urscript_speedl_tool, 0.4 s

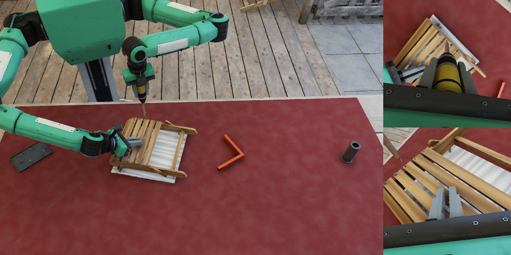R -213 1041 784, 65 57 50, 61 0 -79, 8. L -192 892 913, 0 100 0, 92 0 39, 34. Base. Camera 1136, 1 77 64, 100 -1 0

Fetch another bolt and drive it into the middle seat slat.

speedl(in_tool([0.000, 0.000, 0.000, 0.00, 0.00, 0.00]), a=5) # right
rq_move(234) # right
speedl(in_tool([0.003, 0.000, 0.006, 0.00, 0.00, 0.00]), a=5) # left
rq_move(254) # left
set_base([0.000, 0.000, 0.000])
